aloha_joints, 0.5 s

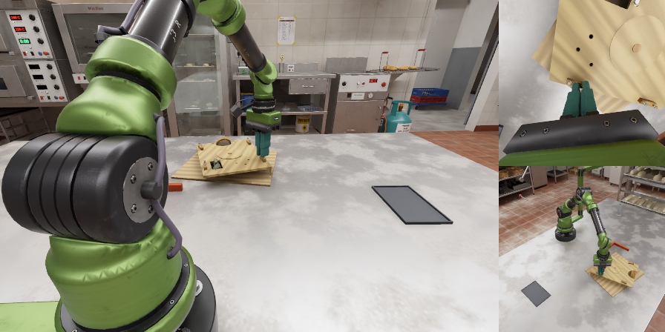R joints 12 44 -14 81 -7 67 2, 471 -180 57, -1 0 -100, 75 66 -1, 6. Camera -174 -122 314, 90 -2 -43, -3 -100 -1
[0.204, 0.764, -0.247, 1.407, -0.122, 1.173, 0.032, 0.07]

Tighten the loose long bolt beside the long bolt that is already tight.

[0.095, 0.778, -0.427, 1.433, 0.028, 1.179, 0.667, 0.06]
